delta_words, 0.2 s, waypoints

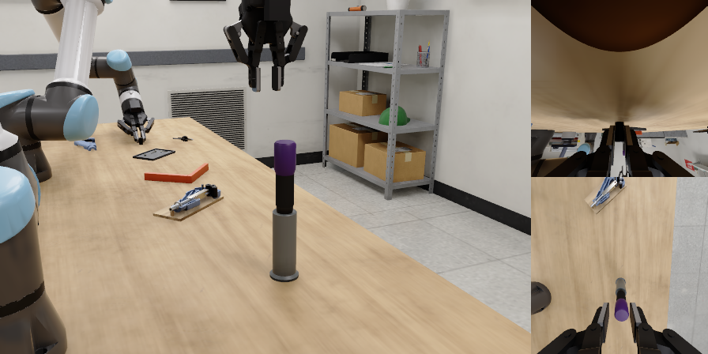R 1 83 839, 0 100 0, 93 0 37, 28. L -431 376 1754, 31 58 -76, 92 0 38, 12. Camera 1163, 0 29 96, 100 0 0

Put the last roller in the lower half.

R right 0 tipaway 0 L up 6 tipaway 2 tipleft 1 close 12
